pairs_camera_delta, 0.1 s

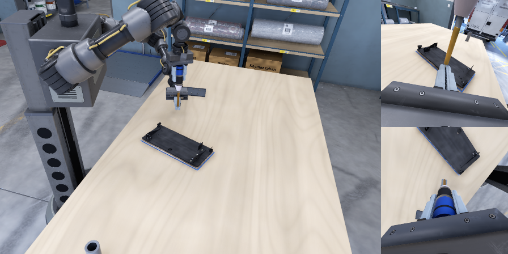R -52 -221 1233, -6 81 59, -91 20 -37, 35. L -62 -98 1336, 7 76 -65, -99 1 -11, 2. Base. Camera 1575, 6 -81 -59

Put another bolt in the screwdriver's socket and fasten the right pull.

R: position x=+0 y=+0 z=-2 rotation rx=+0.1 ry=-0.1 rz=+0.1 grip=-10 | L: position x=+0 y=-1 z=-1 rotation rx=-0.2 ry=+0.0 rz=-0.1 grip=-2 | base forward=+0 left=+0 turn_left=+0.0
